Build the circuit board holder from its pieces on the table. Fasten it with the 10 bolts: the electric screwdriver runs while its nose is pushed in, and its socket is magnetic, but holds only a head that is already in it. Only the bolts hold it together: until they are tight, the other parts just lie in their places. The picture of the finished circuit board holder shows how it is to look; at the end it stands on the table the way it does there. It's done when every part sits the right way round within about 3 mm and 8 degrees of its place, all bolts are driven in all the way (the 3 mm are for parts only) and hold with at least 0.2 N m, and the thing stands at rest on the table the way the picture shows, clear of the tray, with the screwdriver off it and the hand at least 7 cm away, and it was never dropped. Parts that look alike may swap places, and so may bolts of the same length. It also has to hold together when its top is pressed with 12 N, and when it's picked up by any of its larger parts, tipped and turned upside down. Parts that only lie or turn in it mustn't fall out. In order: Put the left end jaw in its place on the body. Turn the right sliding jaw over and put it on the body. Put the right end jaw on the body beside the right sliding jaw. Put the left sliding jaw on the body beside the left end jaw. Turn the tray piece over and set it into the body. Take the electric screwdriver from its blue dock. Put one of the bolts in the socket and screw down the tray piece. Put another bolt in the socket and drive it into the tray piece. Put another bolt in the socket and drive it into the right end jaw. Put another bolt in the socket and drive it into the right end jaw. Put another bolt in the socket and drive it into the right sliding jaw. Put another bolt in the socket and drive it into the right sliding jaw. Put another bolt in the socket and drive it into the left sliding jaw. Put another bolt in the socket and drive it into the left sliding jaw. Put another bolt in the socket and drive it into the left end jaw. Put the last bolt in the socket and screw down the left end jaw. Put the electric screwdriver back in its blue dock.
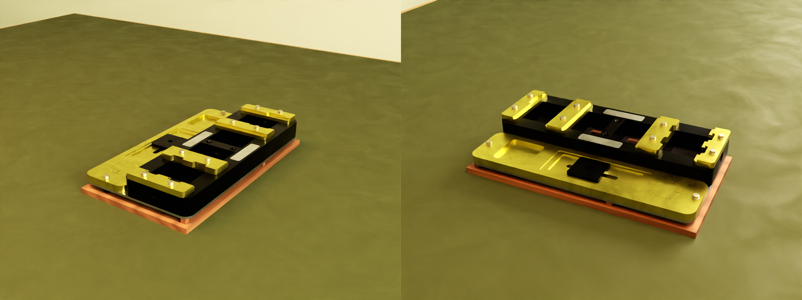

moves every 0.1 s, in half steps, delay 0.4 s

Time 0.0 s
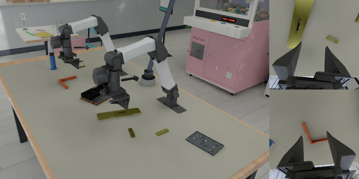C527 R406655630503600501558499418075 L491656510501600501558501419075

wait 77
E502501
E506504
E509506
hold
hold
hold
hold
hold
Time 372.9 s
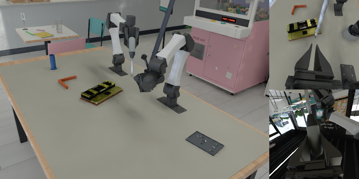C527 R499603584508504400600499508037 L506639554438553559576520562013

R425448420497514498500 L520520379478486482500
R420456419498516499500 L526522381479484481500
R418462422498514499500 L532526386481484482500
R412468428497514498500 L539528390482484480500
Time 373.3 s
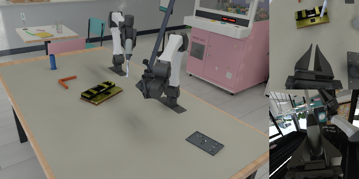C527 R491605575502513401600502502037 L508642533438564546572522566013

R406470436497514498500 L545528395482486480500
R402472441497514498500 L552528395482486480500
R401474439495512497500 L561530394485486480500
R403474443495512497500 L568530397488484479500
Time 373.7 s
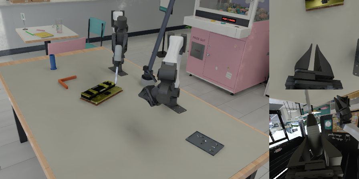C527 R476612563493529404600503494037 L513646513442575532567521571013

R408472450492510497500 L574528403488484479500
R424466458488508499500 L579526409488486479500
R441462463486506500500 L584528410488486479500
R459464468484504501500 L589532416489486477500
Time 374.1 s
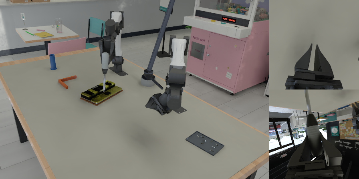C527 R459620555486542410599501486037 L524651494450584520563519575013

R472468470 L595534425491484479500
R481464474479502505500 L599534430493484478500
R486454478477502505500 L602532432493484478500
R488450479477500505500 L601532434493486478500
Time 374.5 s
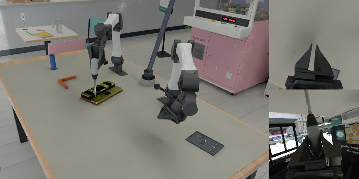C527 R448626552483549414598499480037 L538655479460591509557517580013

R489448480477500505500 L603534438495486479500
R489444480 L604536446496486478500
L610536455496484478500
L611534464498484479500
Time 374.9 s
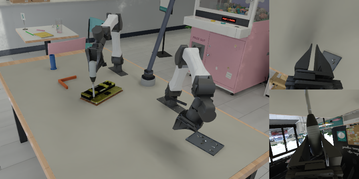C527 R447629552483549415598499480037 L556661467473596502551513585013

L614532468498484479500
L600532473498486482500
L584530481499488484500
L568526487499492487500
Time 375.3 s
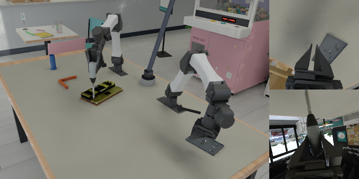C527 R446630552483550415598499480037 L575666458486599498543508590013

L557522489500494490500
L541516490500496493500
hold
hold
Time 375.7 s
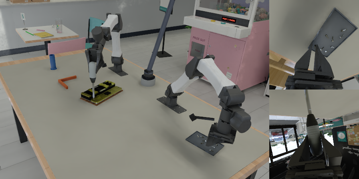C527 R446630552483550415598499480037 L591671455496600497536505593013

hold
hold
hold
hold
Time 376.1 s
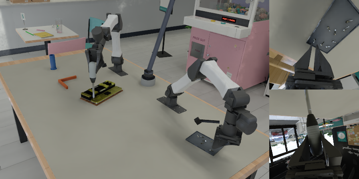C527 R446630552483550415598499480037 L595672454499600497534504594013

hold
hold
hold
hold
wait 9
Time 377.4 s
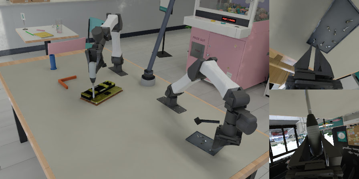C527 R446630552483550415598499480037 L595672454499600497534504594013

hold
hold
hold
hold
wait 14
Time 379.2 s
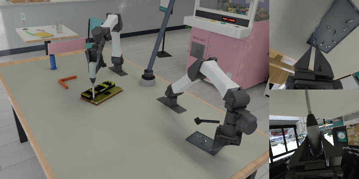C527 R446630552483550415598499480037 L595672454499600497534504594013

hold
hold
hold
hold
hold
L507506497
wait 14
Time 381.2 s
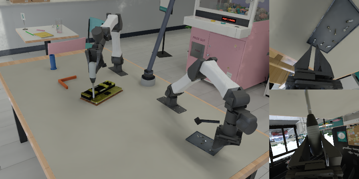C527 R446630552483550415598499480037 L595672454499600496534504594013

hold
hold
hold
hold
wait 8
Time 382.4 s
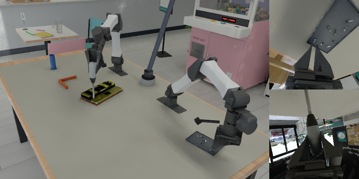C527 R446630552483550415598499480037 L595672454499600496534504594013

hold
hold
hold
hold
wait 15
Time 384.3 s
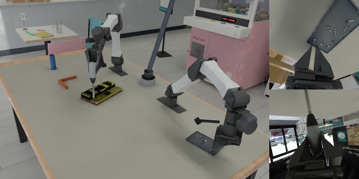C527 R446630552483550415598499480037 L595672454499600496534504594013

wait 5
R493436475 L503516500501504498503
R495440472477500505500 L496530502503508500500
R496442470 L494540505504508501496
R496444470 L493540510
R496444470477500505500 L495536507504504501497
R496446470478500504500 L498532503504504501500
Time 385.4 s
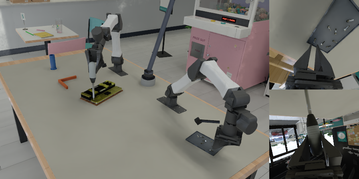C527 R447630552483550415598499480037 L595673454499600496536505593016

R496448470 L498528503
R496448470 L498528506506502499500
R496444470477500505500 L498528506
R498444472
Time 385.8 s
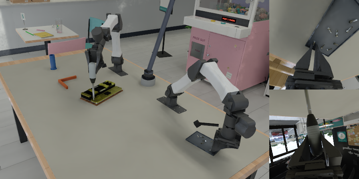C527 R447631552483550415598499480037 L595677454499600497537504593011

R495446472
R495448472479500505500
R497450473
R495450472
R495452472
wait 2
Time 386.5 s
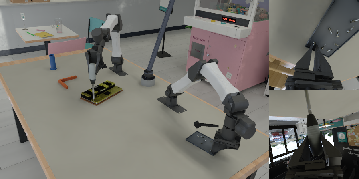C527 R447632551483550415598499480037 L595677454499600497537503593011

R495454472
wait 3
R496454475
hold
hold
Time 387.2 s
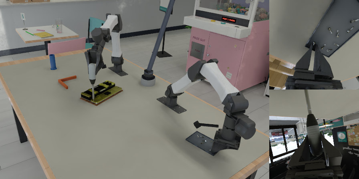C527 R447632551483550415598499480037 L595677454499600497537503593011

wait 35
R496456475482500504500 L498528506507502500497
R497464480485500504500
R499476484489500502500
R501480488492500501500 L498528506506502499497
R503482490
R503474495
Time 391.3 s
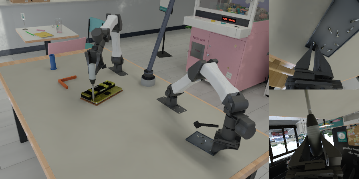C527 R447632551483550415598499480037 L595677454499600497537503593006

R506466499487500501500
R509462501
R508462503486502502500
R508462503
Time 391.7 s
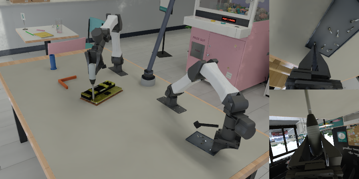C527 R447632551483550415598499480037 L595677454499600497537503593002

R506464502487500501500
R504482498493500500500
R502496494497500500500
R501498496
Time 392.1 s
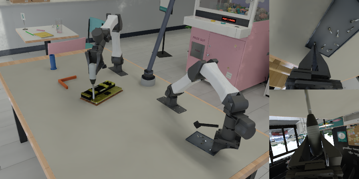C527 R447632552483549415598499479037 L595677454499600497537503593002

R501498496
hold
hold
hold
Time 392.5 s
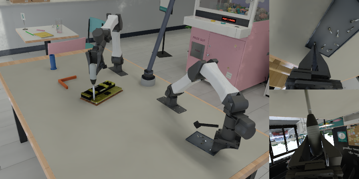C527 R448633553482550415598499479037 L595677454499600497538503593002

hold
hold
hold
hold
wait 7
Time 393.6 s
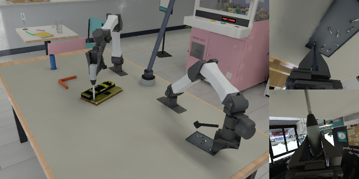C527 R448634553483550415598499479037 L595677454499600497538503593002

hold
hold
hold
hold
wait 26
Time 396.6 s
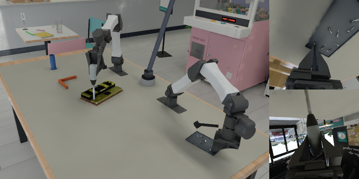C527 R448634553482550415598499479037 L595677454499600497538503593002

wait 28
R496488492494500498500 L498502503503502500500
R489486487488500499500 L498464499498502499500
R493496490492500497500 L484438498496504502500
R497514498500500497500 L462424498494508505500
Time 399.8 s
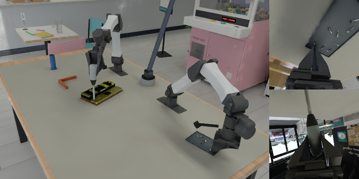C527 R448634553482550415598499479037 L595677454499600497538503593002

R501550513513500495500 L431432507495514511500
R507592532529500491500 L405446521497518518500
R511632554543502488500 L388460533499520522500
R516668578558502484500 L383468544504520525500
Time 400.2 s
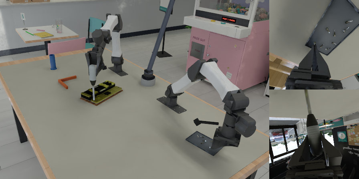C527 R447635552483550415598499479037 L592672455496600499539503592002

R516674588563502484500 L385470551507520525500
L390472555507520525500
R517672586 L394470562507520525500
L398468568507520525500
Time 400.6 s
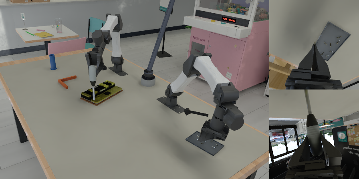C527 R447636553483551416598498479037 L573665460483599500548508587002

L400466571507520525500
R517670586 L402466575507520525500
L408468582510520524500
L413468588510518524500
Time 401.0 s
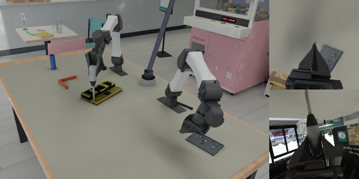C527 R447636553483551416598498479037 L554661470469595508556512582002

L421468594513518524500
L428470598513518524500
L432468603514518525500
R517670586 L434466607515518523500
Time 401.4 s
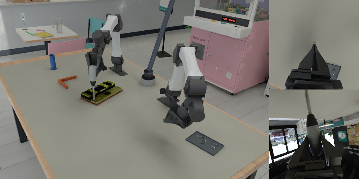C527 R447636553483551416598498479037 L537657484457588518563516576002

L437466610515516523500
L445472613515516523500
L452474616518516523500
L458474618521516522500
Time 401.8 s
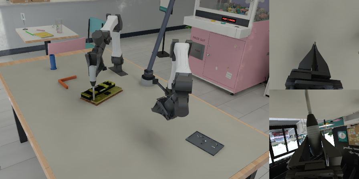C527 R447637553483551416598498479037 L524652501447579530569519570002

L466474621521516522500
R517670586 L473474621522514521500
L481476609522512518500
R519670584 L486478596518510516500
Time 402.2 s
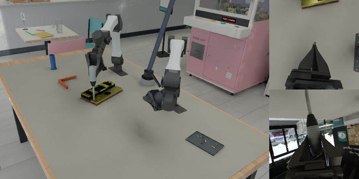C527 R447637553483551415598498479037 L514647522441567544573521565002

L493482576515508513500
R516670585 L498486558511506508500
L501492537509504504500
R516668585
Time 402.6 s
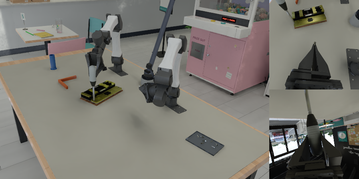C527 R447637553483551415598498479037 L510644542438554557576522562002

R516670585
hold
R516670585
R516670588
